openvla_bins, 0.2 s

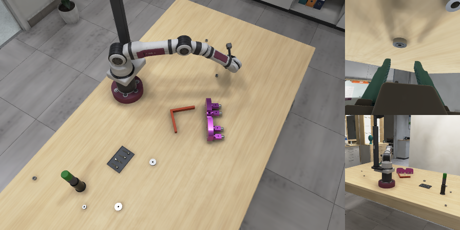R 292 -335 1457, -3 -39 92, -100 5 -1, 46. Camera 1158, 0 -50 -87

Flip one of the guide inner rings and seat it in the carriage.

133 131 143 132 129 135 147
